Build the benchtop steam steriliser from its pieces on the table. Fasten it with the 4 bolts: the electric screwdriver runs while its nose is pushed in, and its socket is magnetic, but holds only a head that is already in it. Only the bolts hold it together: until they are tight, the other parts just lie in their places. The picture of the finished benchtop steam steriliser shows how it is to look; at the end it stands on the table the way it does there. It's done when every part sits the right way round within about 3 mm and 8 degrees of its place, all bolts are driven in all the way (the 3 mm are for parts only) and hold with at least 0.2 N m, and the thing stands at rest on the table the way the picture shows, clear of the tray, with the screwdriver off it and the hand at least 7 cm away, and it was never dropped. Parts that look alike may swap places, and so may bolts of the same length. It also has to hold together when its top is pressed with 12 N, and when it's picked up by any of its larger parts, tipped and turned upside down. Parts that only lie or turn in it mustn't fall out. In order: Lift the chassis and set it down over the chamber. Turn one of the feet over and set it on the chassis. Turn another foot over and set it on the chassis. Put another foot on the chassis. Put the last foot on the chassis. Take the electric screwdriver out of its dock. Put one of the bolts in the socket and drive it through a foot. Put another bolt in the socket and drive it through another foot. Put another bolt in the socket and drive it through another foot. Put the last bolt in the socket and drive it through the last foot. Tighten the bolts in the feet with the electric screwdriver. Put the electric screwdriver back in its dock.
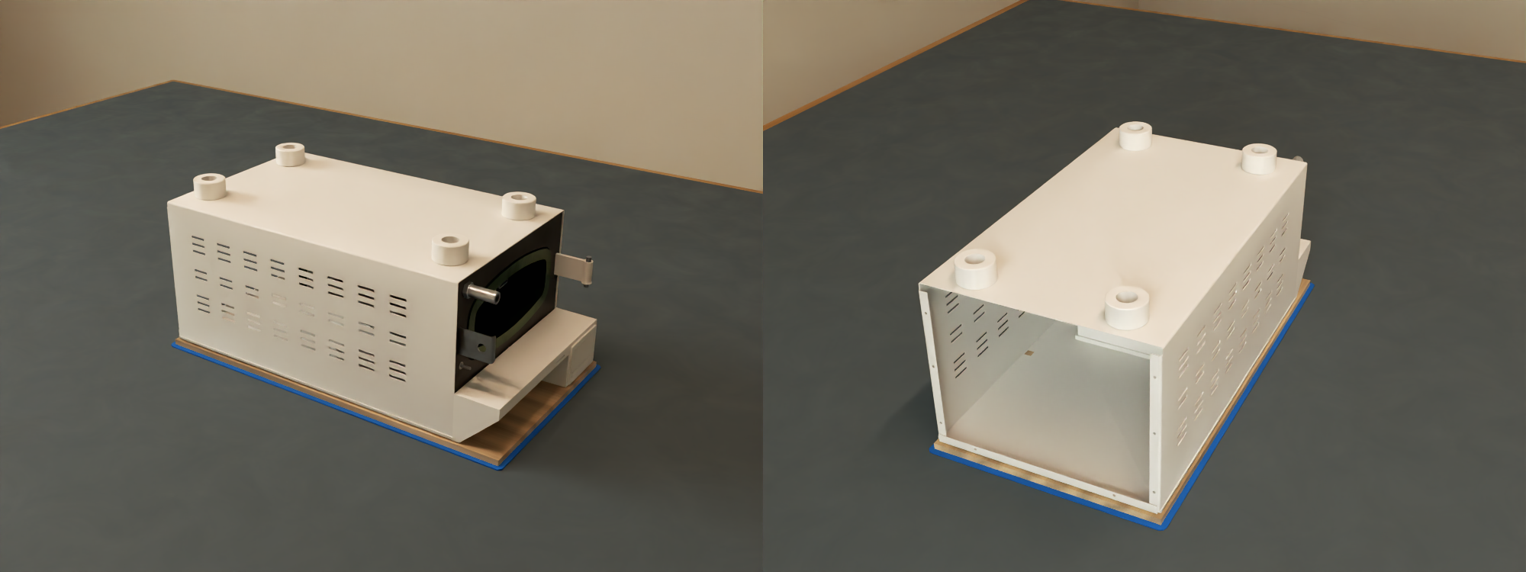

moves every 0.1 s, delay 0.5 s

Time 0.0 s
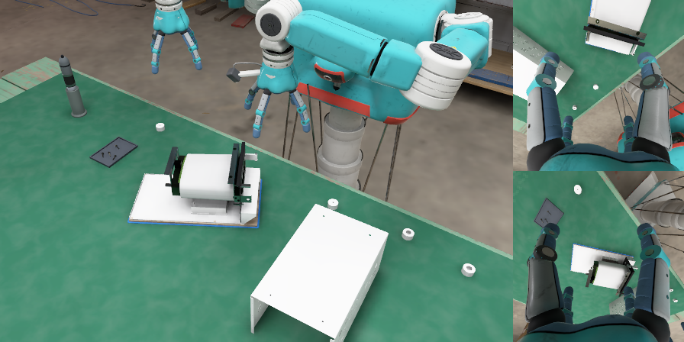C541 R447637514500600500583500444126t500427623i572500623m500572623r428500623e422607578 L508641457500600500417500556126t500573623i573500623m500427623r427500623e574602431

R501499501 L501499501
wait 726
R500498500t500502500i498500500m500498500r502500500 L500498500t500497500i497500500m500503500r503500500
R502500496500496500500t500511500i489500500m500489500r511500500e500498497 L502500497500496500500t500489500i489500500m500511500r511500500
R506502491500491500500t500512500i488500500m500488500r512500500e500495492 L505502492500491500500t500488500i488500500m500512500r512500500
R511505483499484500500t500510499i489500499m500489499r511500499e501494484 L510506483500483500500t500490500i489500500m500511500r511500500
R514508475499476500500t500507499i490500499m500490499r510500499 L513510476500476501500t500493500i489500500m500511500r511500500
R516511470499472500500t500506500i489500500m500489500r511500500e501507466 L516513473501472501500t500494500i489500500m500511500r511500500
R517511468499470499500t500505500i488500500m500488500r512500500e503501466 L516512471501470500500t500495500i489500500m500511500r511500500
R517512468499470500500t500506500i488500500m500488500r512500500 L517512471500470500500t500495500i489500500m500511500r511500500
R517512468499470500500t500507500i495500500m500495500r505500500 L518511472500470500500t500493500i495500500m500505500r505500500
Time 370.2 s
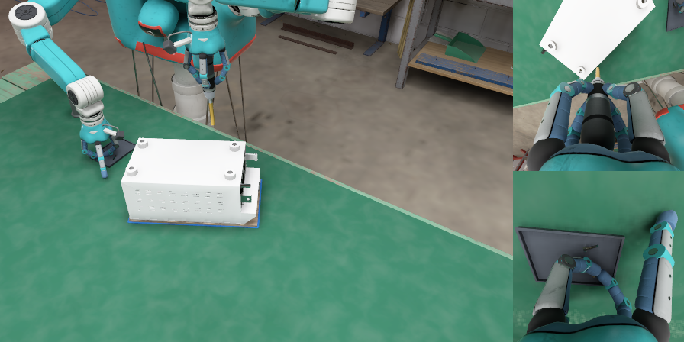C541 R388712507500600500405500469000t500495610i590500614m500506610r407500612e342637559 L470635484501600500400501507022t500517622i518500622m500482622r483500622e539596501

Ri495500504 Lm501536472r535500474
Ri494500504r506500504 Lm501536472
Ri496500503 Lm501536472
Lm501536472
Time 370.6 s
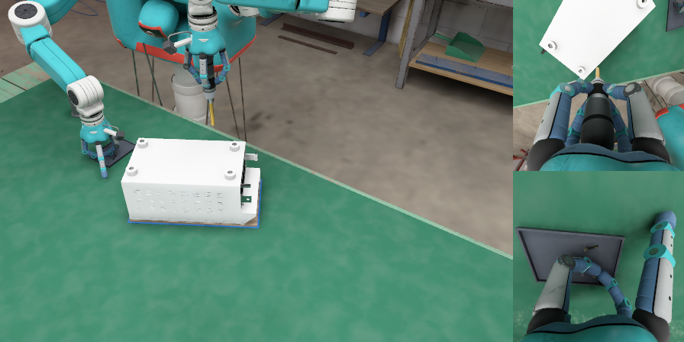C541 R388712508500600500405500469000t500495610i589500614m500506610r411500615e342636558 L470635484501600500400501507022t500517622i518500622m500482622r483500622e539595501

Ri495500503 Lm501536472
Ri496500503 Lm501536472
Lm501536472
Ri495500503 Lm501536472
Ri496500503 Lm501536472
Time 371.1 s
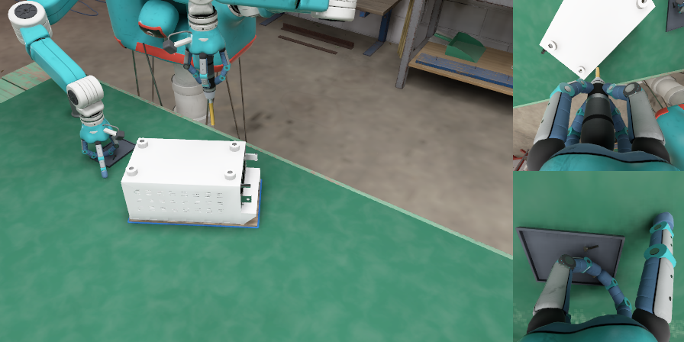C541 R388712508500600500405500469000t500495610i589500615m500506610r412500616e342636558 L470635484501600500400501507022t500517622i518500622m500482622r483500622e539595501

Lm501536472
Lm501536472
Lm501536472
Lm501536472
Lm501536472
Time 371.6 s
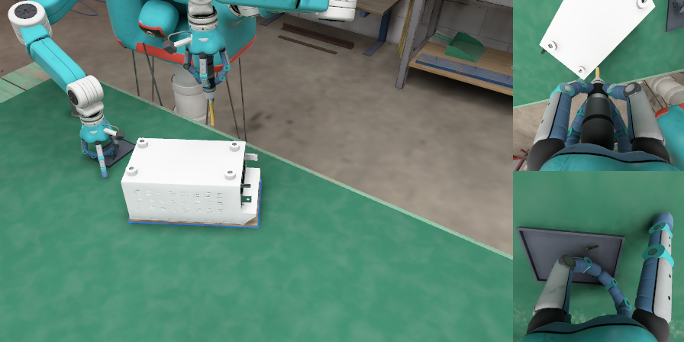C541 R388712508500600500405500469000t500495610i588500615m500506610r412500616e342636558 L470635484501600500400501507022t500517622i518500622m500482622r483500622e539595501

Lm501536472
Lm501536472
Lm501536472
Lm501536472
Lm501536472
Lm501536472
Lm501536472
Lm501536472
Lm501536472
Lm501536472
Lm501536472
Lm501536472
Lm501536472
Lm501536472
Lm501536472
Lm501536472
Lm501536472
Lm501536472
Lm501536472
Lm501536472
Lm501536472
Lm501536472
Lm501536472
Lm501536472
Lm501536472
Lm501536472
Lm501536472
Lm501536472
Lm501536472
Lm501536472
R500499501 L499498501500500501500m501536471
R500494501 L497498503501500502500m501536471
R500486502500501500500 L495499506502499503500m501536472
R500478504499504499500r504500502 L491500509503499505500m501536472
R501475506498510496500 L488500512503498506500m501536472
R501479510498518493500r503500501 L486500513504498507500m501536472
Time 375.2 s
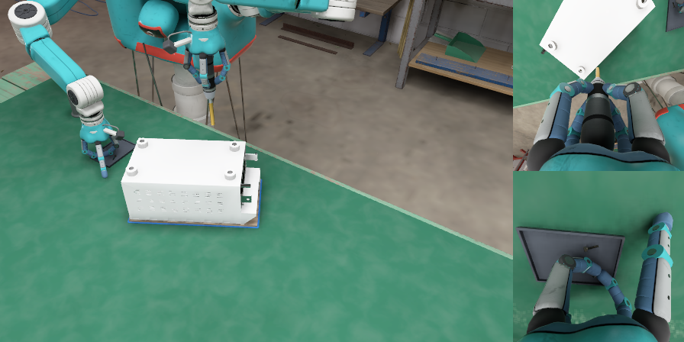C541 R388712508500600500405500469000t500495610i588500615m500506610r413500616e342636558 L470635484501600500400501507022t500517622i518500622m500482622r483500622e539595501

R501484513498524491500r504500502 L485501513504498508500m501536472
R501487515498527490500r504500502 L486501513504498508500m501536472
R502487516498528489500r504500502 L486501513504498507500m501536472
R502488517500528488500 L486501513504499507500m501536472
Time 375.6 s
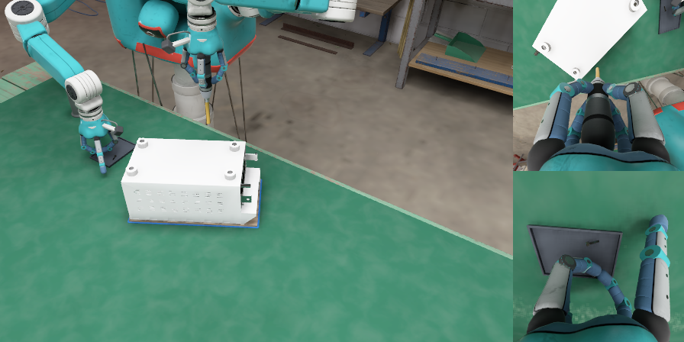C541 R388706509501600499404501474000t500495610i585500618m500506610r418500619e338632559 L467636487495600503400495505022t500517622i518500622m500482622r483500622e539596501

R501488516501528488500 L486501513504498507500m501536472
R502488515502528487500 L486500513505498507500m501536472
R502488516503527487500 L486500513505498508500m501536472
R502488516504527486500 L486501513504498508500m501536472
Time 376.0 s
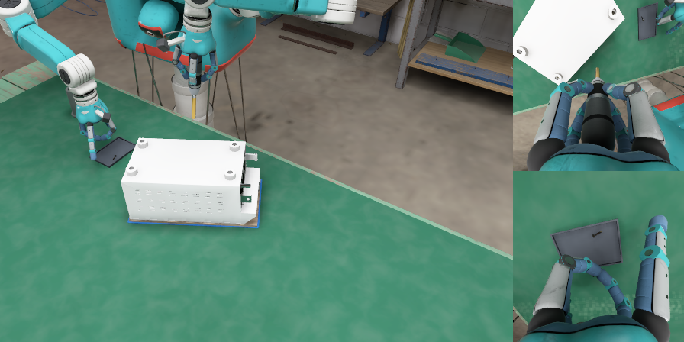C541 R389700514514599493401514509000t500495610i585500618m500506610r422500621e327632566 L460637492483598509401483501022t500517622i518500622m500482622r483500622e539597501

R502488516504527486500 L486501513504498507500m501536472
R502489516505526485500 L486501513505499507500m501536472
R502489516507525484500 L486501512505499507500m501536472
R502488516508525484500 L486501512504498507500m501536472
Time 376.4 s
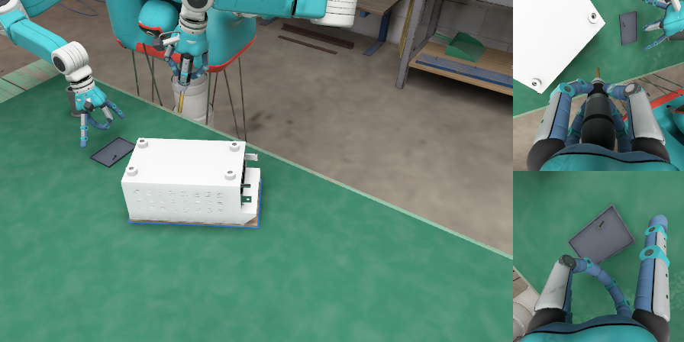C541 R390695520528595486418531549000t500495610i585500618m500506610r424500622e318635574 L453639498473595515404473497022t500517622i518500622m500482622r483500622e539599500

R502488516508524484500 L486501513504498507500m501536472
R502489516509524484500 L486501513505498507500m501536472
R502489516510523483500 L486501513505499507500m501536472
R502489515510522482500 L486501513505499508500m501536472e498503498
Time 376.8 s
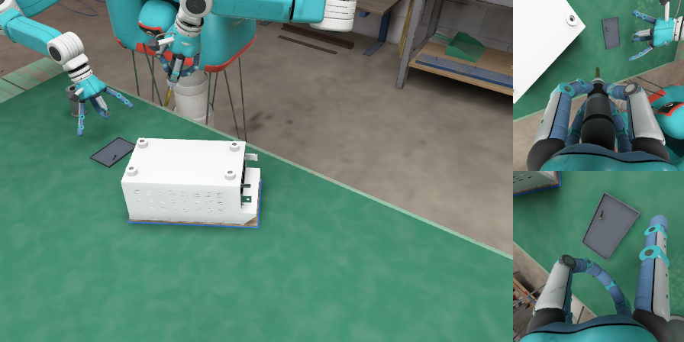C541 R391690528543588478457541580000t500495610i585500618m500506610r424500622e311640584 L446640504461590521408462492022t500517622i518500622m500482622r483500622e538601499

R502492514510520484500 L486501513505498508500m501536472
R502499512509515487500 L487502514505498507500m501536472
R501505508506510491500 L486503513505499506500m501536472
R501507504 L485503513504499506500m501536472
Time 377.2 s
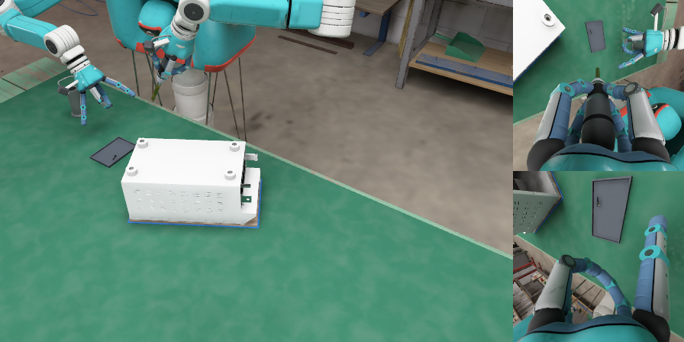C541 R392686533553580472494536593000t500495610i585500618m500506610r424500622e307646595 L440642509453584526412455487022t500517622i518500622m500482622r483500622e537603498

R501506502500501499500 L485506514503499506500m501536472
L484512516503499504500m501536472
L483517517m501536472
L483518516m501536472
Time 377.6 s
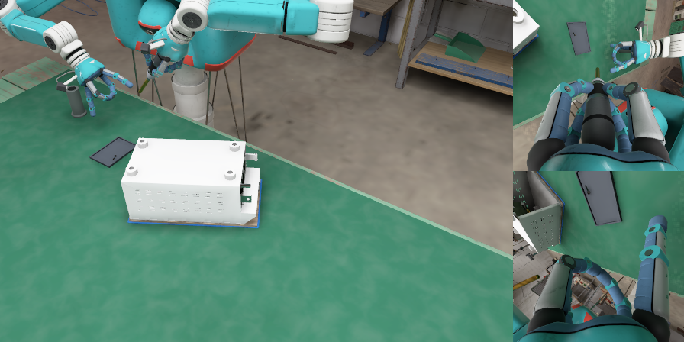C541 R393684539561572467525521594000t500495610i585500618m500506610r424500622e306651604 L434643515443577531418446482022t500517622i518500622m500482622r483500622e536606496

L485517514m501536472
L488514511m501536472
L491510507m501536472
L494505504m501536472
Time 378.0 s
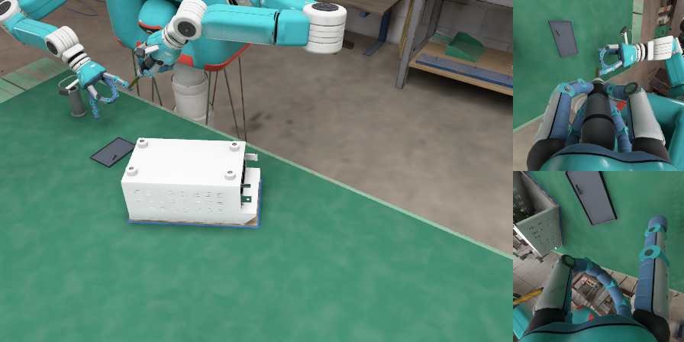C541 R393687539562571466528520594000t500495610i585500618m500506610r424500622e306652605 L426648521438571534422442478022t500517622i518500622m500482622r483500622e530611492

L497502503m501536472
Lm501536471
Lm501536471
Lm501536472r535501474
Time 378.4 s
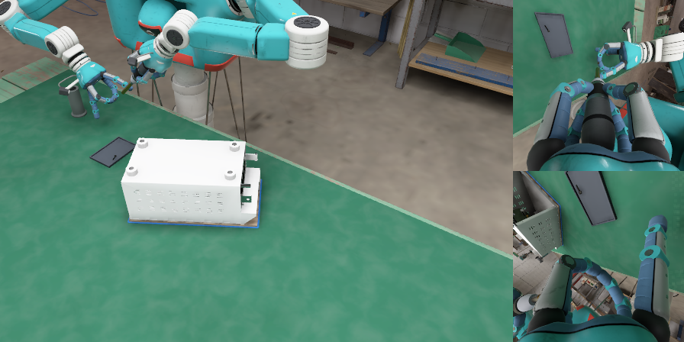C541 R393687539562571466528520594000t500495610i585500618m500506610r424500622e306652605 L419656526438571534422442478022t500517622i518500622m500482622r483500622e522616489

Lm501536472r535501474
Lm501536472r535501474
Lm501536471r535501474
Lm501536471r535501474
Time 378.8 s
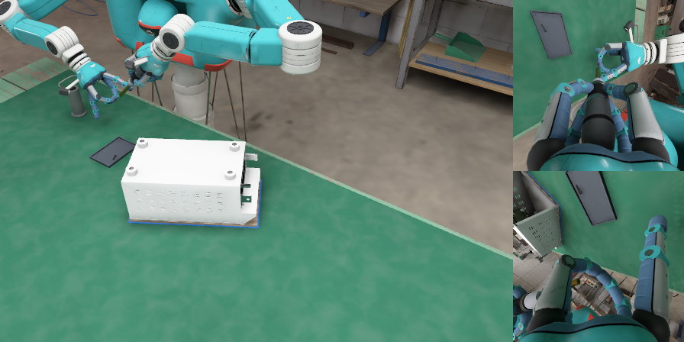C541 R393687539562571466528520594000t500495610i585500618m500506610r424500622e306652605 L419657527438571533422442478022t500517622i518500622m500482622r483500622e521617488

Lm501536472r535501474
Lm501536472r535501474
Lm501536472r535501474
Lm501536471r535501474
Lm501536471r535501474
Lm501536471r535501474
Lm501536472r535501474
Rt500504497 Lm501536472r535501474
Lm501536471r535501474
Li463501472m501536471r535501474
Li463501472m502536471r535501474
Li463501472m502536472r535501474
Li463501472m502536472r535501474
Li463501472m502536472r535501474
Lm502536471r535501474
Lm502536471r535501474
Lm502536471r535501474
L500498501m502536471r535501474
L497500502502498500500i463501471m502536471r535501474
L494502502504495498500i463501471m502536471r535501474
L492504503505494497500i463501471m502536471r535501474
L492505504505494497500i463501471m502536471r535501474
L494504504i463501471m502536471r535501474
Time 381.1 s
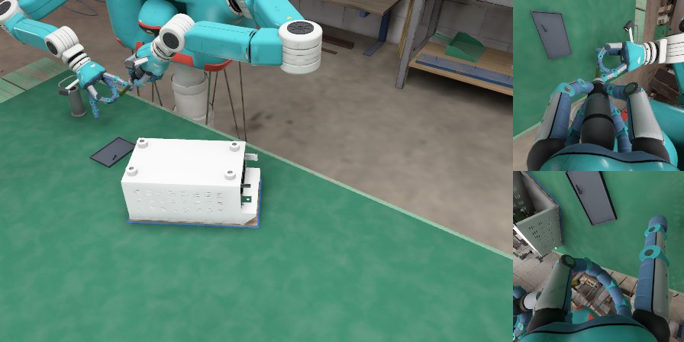C541 R393687539562571466528520594000t500495610i585500618m500506610r424500622e306652605 L419657527438571533422442478022t500517622i518500622m500482622r483500622e521617488

R500498501 L496501503501498500500i463501471m502536471r535501474
L498499502i463501471m502536471r535501474
Li463501471m502536471r535501474
L501498501i463501471m502536471r535501474
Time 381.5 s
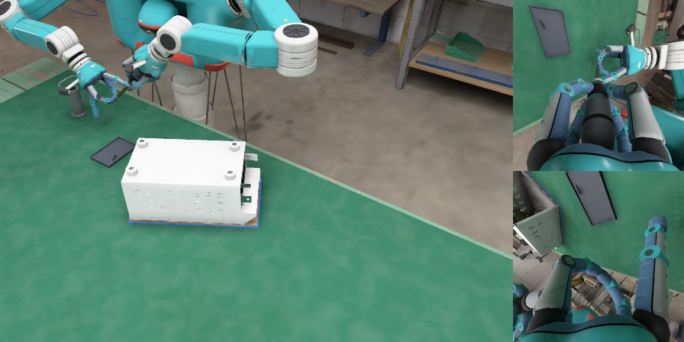C541 R393687539562571466528520594000t500495610i585500618m500506610r424500622e306652605 L415660528438571533422447468022t500517622i518500622m500482622r483500622e517620487

Li463501471m502536471r535501474
Li463501471m502536471r535501474
Li463501471m502536471r535501474
Li463501471m502536471r535501474
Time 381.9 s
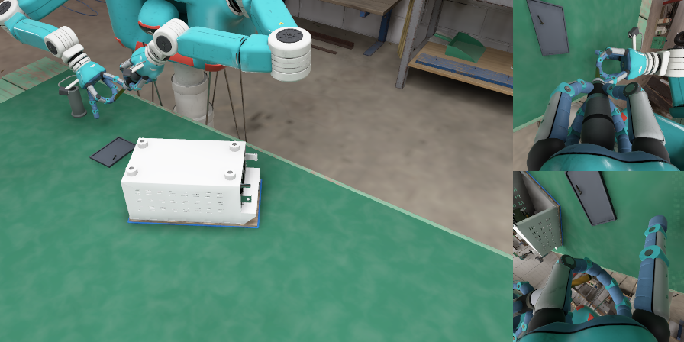C541 R393687539562571466528520594000t500495610i585500618m500506610r424500622e306652605 L414661529437571533422447466022t500517622i518500622m500482622r483500622e516621487

Rm500492494 Li463501471m502536471r535501474
Li463501471m502536471r535501474
Li463501471m502536471r535501474
Li463501471m502536471r535501474
Li463501471m502536471r535501474
Li463501471m502536471r535501474
Li463501471m502536471r535501474
Li463501471m502536471r535501474
L500498501i463501471m502536471r535501474
L500499501i463501471m502536471r535501474
L500500501i463501471m502536471r535501474
L500500501i463501471m502536471r535501474
L500499502i463501471m502536471r535501474
L499499502i463501471m502536471r535501474
Li463501471m502536471r535501474
L499499501i463501471m502536471r535501474
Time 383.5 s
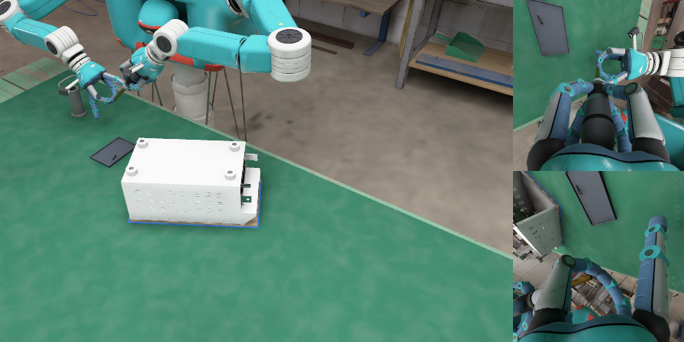C541 R393687539562571466528520594000t500495610i585500618m500506610r424500622e306652605 L414661529437571533422447466022t500517622i518500622m500482622r483500622e515621487

L500499501502497499500i463501471m502536471r535501474
L500499501505495497500i463501471m502536471r535501474
L500499501505495497500i463501471m502536471r535501474
L499499501503496498500i463501471m502536471r534501474e498497499
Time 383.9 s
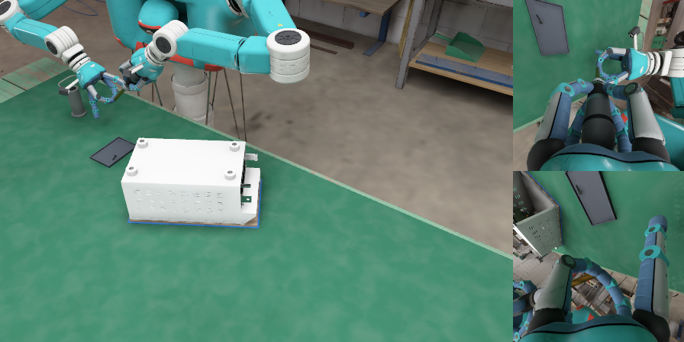C541 R393687539562571467528520594000t500495610i585500618m500506610r424500622e306652605 L413662529437571533422447466022t500517622i518500622m500482622r483500622e515621487

L500498502499501500500i463501471m502536471r534501474
L500498501495506503500i463501471m502536471r534501474
L500498501493508504500i463501471m502536471r535501474
L500498501493508504500i463501471m502536471r535501474
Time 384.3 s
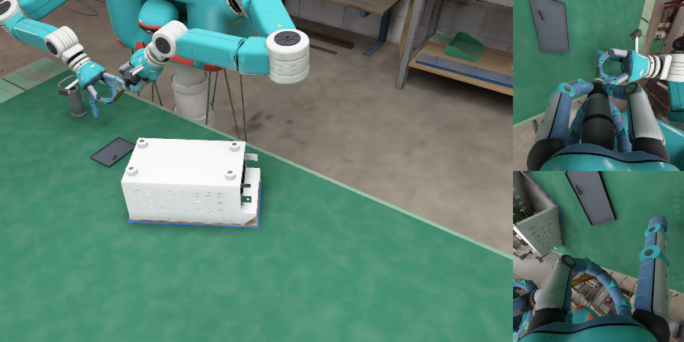C541 R393687539562571467528520594000t500495610i585500618m500506610r424500622e306652605 L413662529438571533423452459022t500517622i518500622m500482622r483500622e514622487

L500498501493508504500i463501471m502536471r534501474
L500498501494507504500i463501471m502536471r534501474
L500498501496505502500i463501471m502536471r535501474
Lt501474483i463501471m502536471r535501474
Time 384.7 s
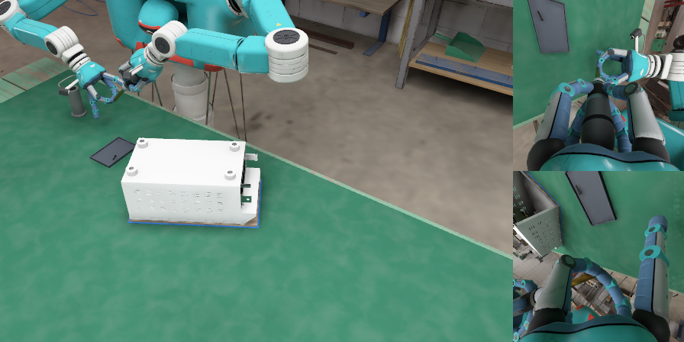C541 R393687539562571466528520594000t500495610i585500618m500506611r424500622e306652605 L413662529438571533422447468022t500517622i518500622m500482622r483500622e514621487

Lt501474483i463501471m502536471r535501474
Lt501474483i463501471m502536471r534501474
Lt501474483i463501471m502536471r534501474
R501498500501501499500t500502498m500494496 Lt501474483i463501471m502536471r535501474
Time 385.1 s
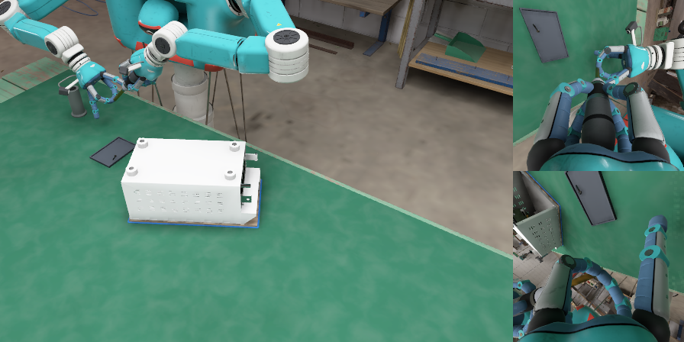C541 R393687539562571466528520594000t500495610i585500618m500506611r424500622e306652605 L413662529438571533422441479022t500517622i518500622m500482622r483500622e514621486

R501498500502502499500t500501499i501500499m500495497r499500499 Lt501474483i463501471m502536471r535501474
R500497501503503499500i502500499m500497497r497500498 Lt501474483i463501471m502536471r535501474
R500497501503504498500t500501499i504500497m500497498r494500497 Lt501474483i463501471m502536471r535501474
R500498501503503498500i506500496m500498498r492500496 Lt501474483i463501471m502536471r535501474
R501499501502502499500t500500499i506500495r492500496 Lt501474483i463501471m502536471r535501474
Rt500499500i506500495m500499499r493500496 Lt501474483i463501471m502536471r535501474
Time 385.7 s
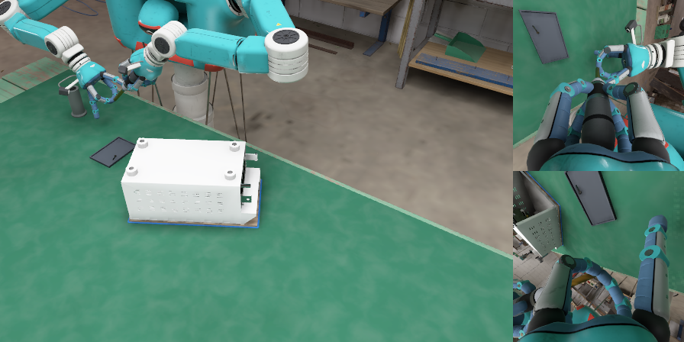C541 R393687539563571467529519594000t500495611i585500618m500506611r424500622e306653605 L413662529438571533422441479022t500517622i518500622m500482622r483500622e514621486

R499500501i505500496r493500496 Lt501474483i463501471m502536471r535501474
R498501502i505500496r493500495 L501498501t501474483i463501471m502536471r535501474
R497502503t500501500i505500496 Lt501474483i463501471m502536471r535501474
R495504503i505500496r495500496 Lt501474483i463501471m502536471r535501474
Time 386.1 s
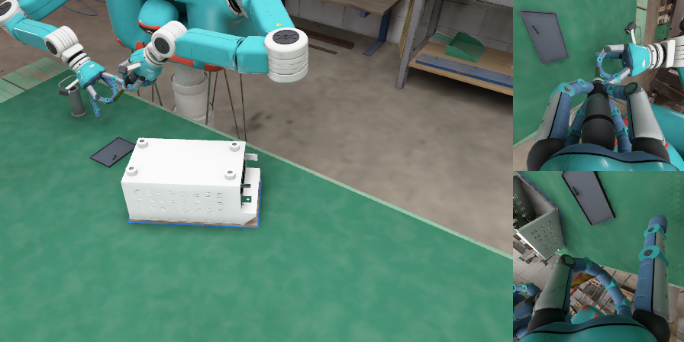C541 R393686539563570467534514593000t500495611i587500616m500506611r418500619e306653605 L413662529438571533422441479022t500517622i518500622m500482622r483500622e514621486

R493506504 Lt501474483i463501471m502536471r535501474
R492508505 Lt501474483i463501471m502536471r535501474
R492509505 Lt501474483i463501471m502536472r534501474
R494506504 Lt501474483i463501471m502536472r534501474
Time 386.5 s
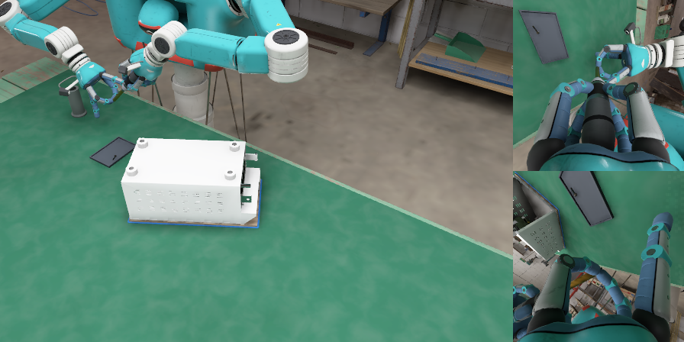C541 R392687540562571467534514593000t500494611i590500614m500506610r411500615e306653607 L413662529438571533422441479022t500517622i518500622m500482622r483500622e514621486

R498502503i501500499m500500501r499500499 Lt501474483i463501471m502536472r534501474
Li463501471m502536472r534501475
Li463501471m502536472r534501475
R500498500m500499500 Lt501474483i463501470m502536471r534501474
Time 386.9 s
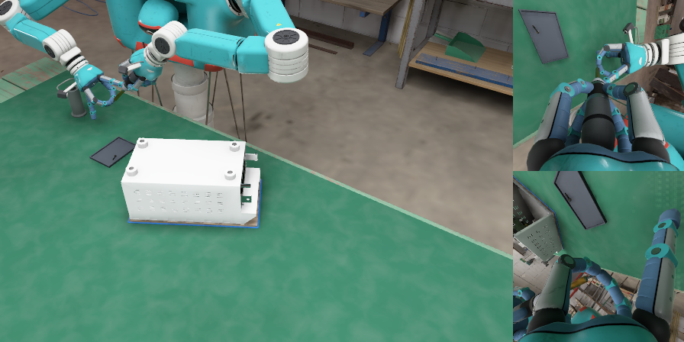C541 R389691541563571467534513593000t500494611i593500611m500506610r407500611e305654611 L413662529438571533422441479022t500517622i518500622m500482622r483500622e514621486

Rm500499499 Lt501474483i463501470m502536471r534501474
Li463501471m502536472r534501475
Lt501474483i463501471m503536472r534501474
Li463501471m503536472r534501475
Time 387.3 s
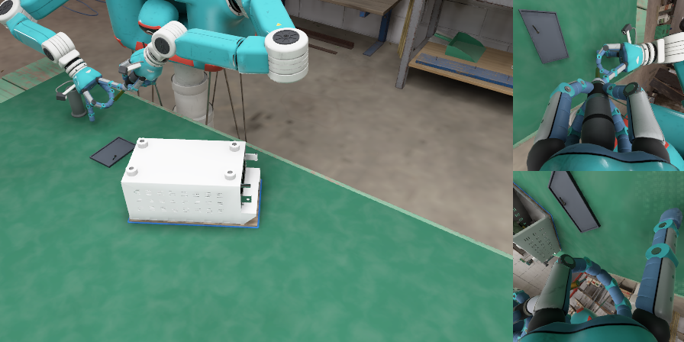C541 R388692542563571467534513593000t500494611i593500612m500506611r407500612e305654612 L413662529438571533422441479022t500517622i518500622m500482622r483500622e514621486

Lt501474483i463501470m503536471r534501474
Lt501474483i463501470m503536471r534501474
Li463501471m503536472r534501475
Li463501471m503536472r534501475
Li463501471m503536472r534501475
Lt501474483i463501470m503536471r534501474
Lt501474483i463501470m503536471r534501474
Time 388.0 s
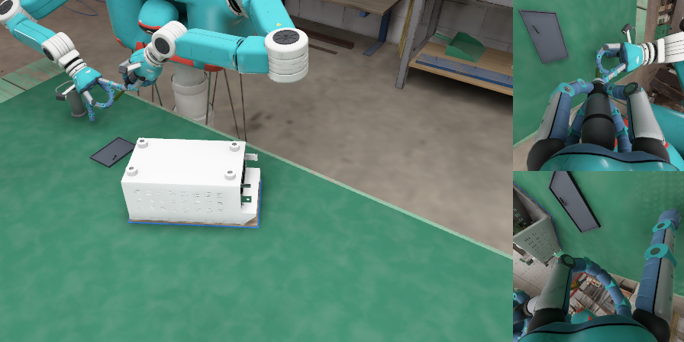C541 R388692542563571467534514593000t500494611i592500612m500506610r407500612e305654612 L413662529438571533422441479022t500517622i518500622m500482622r483500622e514621486

Li463501471m503536472r534501475
Li463501471m503536472r534501475
Li463501471m503536472r534501475
Lt501474483i463501470m503536471r534501474
Lt501474483i463501470m503536471r534501474
Li463501471m503536472r534501475
Lt501474483i463501471m503536472r534501475
Li463501471m503536472r534501475
Lt501474483i463501470m503536471r534501474
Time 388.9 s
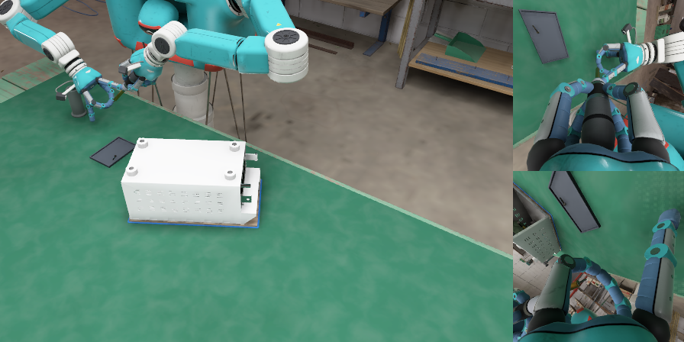C541 R388692542563571467534513593000t500494611i592500612m500506610r407500612e305654612 L413662529438571533422441479022t500517622i518500622m500482622r483500622e514621486

Lt501474483i463501470m503536472r534501475
Li463501471m503536472r534501475
Lt501474483i463501471m503536472r534501475
Li463501471m503536472r534501475
Lt501474483i463501470m503536472r534501475
Lt501474483i463501470m503536472r534501475
Lt501474483i463501470m503536472r534501475
Li463501471m503536472r534501475
Li463501471m503536472r534501475
Lt501474483i463501470m503536472r534501475
Lt501474483i463501470m503536472r534501475
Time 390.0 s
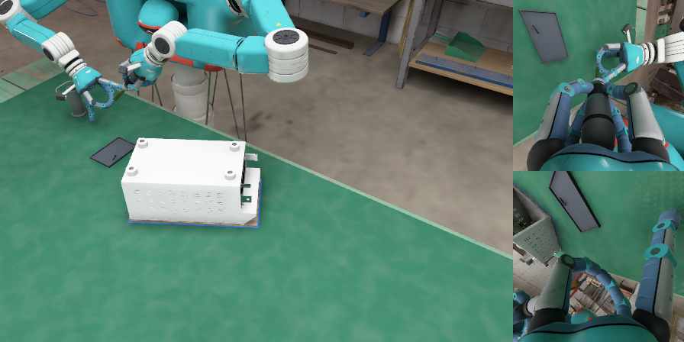C541 R388692542563571467534513593000t500494611i592500612m500506610r407500612e305654612 L413662529438571533422441479022t500517622i518500622m500482622r483500622e514621486

Lt501474483i463501470m503536472r534501475
Li463501471m503536472r534501475
Lt501474483i463501470m503536472r534501475
Lt501474483i463501470m503536472r534501475
Lt501474483i463501470m503536472r534501475
Lt501474483i463501470m503536472r534501475
Lt501474483i463501470m503536472r534501475
Lt501474483i463501470m503536472r534501475
Lt501474483i463501470m503536472r534501475
Lt501474483i463501470m503536472r534501475
Lt501474483i463501470m503536472r534501475
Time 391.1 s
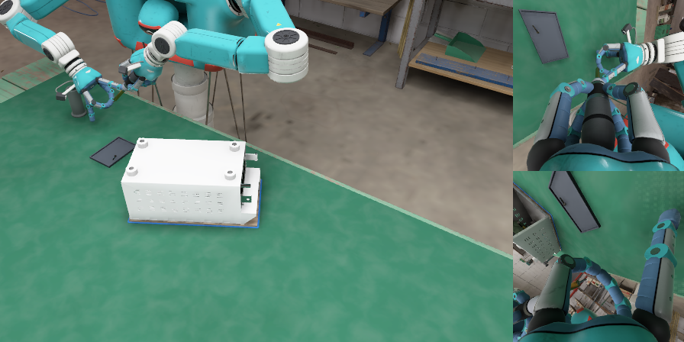C541 R388692542563571467534513593000t500494611i592500612m500506610r407500612e305654612 L413662529438571533422441479022t500517622i518500622m500482622r483500622e514621486

Lt501474483i463501470m503536472r534501475
Lt501474483i463501470m503536472r534501475
Lt501474483i463501470m503536472r534501475
Lt501474483i463501470m503536472r534501475
Lt501474483i463501470m503536472r534501475
Lt501474483i463501470m503536472r534501475
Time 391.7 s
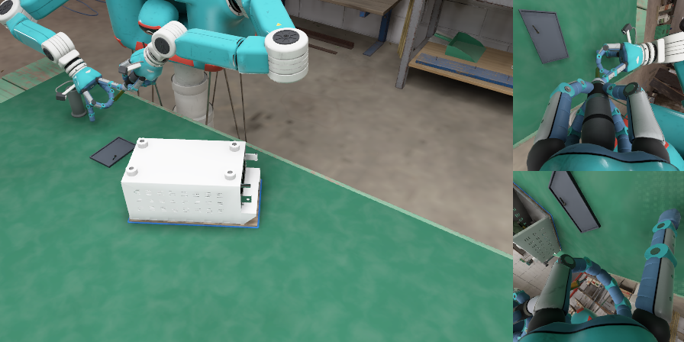C541 R388692542563571467534513593000t500494611i592500612m500506610r407500612e305654612 L413662529438571533422441479022t500517622i518500622m500482622r483500622e514621486

Lt501474483i463501470m503536472r534501475
Lt501474483i463501470m503536472r534501475
Lt501474483i463501470m503536472r534501475
Lt501474483i463501470m503536472r534501475
Lt501474483i463501470m503536472r534501475
Lt501474483i463501470m503536472r534501475
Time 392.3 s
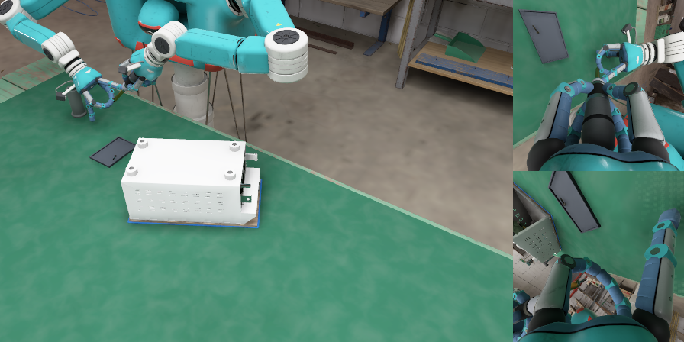C541 R388692542563571467534513593000t500494611i592500612m500506610r407500612e305654612 L413662529438571533422441479022t500517622i518500622m500482622r483500622e514621486

Lt501474483i463501470m503536472r534501475
Lt501474483i463501470m503536472r534501475
Lt501474483i463501470m503536472r534501475
Lt501474483i463501470m503536472r534501475
Lt501474483i463501470m503536472r534501475
Lt501474483i463501470m503536472r534501475
Lt501474483i463501470m503536472r534501475
Lt501474483i463501470m503536472r534501475
Lt501474483i463501470m503536472r534501475
Lt501474483i463501470m503536472r534501475
Lt501474483i463501470m503536472r534501475
Lt501474483i463501470m503536472r534501475
Lt501474483i463501470m503536472r534501475
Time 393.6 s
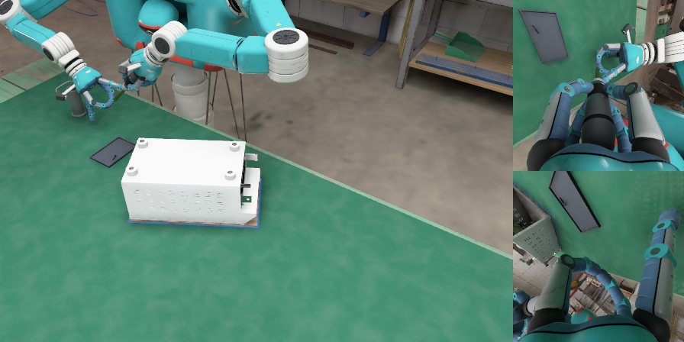C541 R388692542563571467534513593000t500494611i592500612m500506610r407500612e305654612 L413662529438571533422441479022t500517622i518500622m500482622r483500622e514621486

Lt501474483i463501470m503536472r534501475
Lt501474483i463501470m503536472r534501475
Lt501474483i463501470m503536472r534501475
Lt501474483i463501470m503536472r534501475
Lt501474483i463501470m503536472r534501475
Lt501474483i463501470m503536472r534501475
Lt501474483i463501470m503536472r534501475
Lt501474483i463501470m503536472r534501475
Lt501474483i463501470m503536472r534501475
Lt501474483i463501470m503536472r534501475
Lt501474483i463501470m503536472r534501475
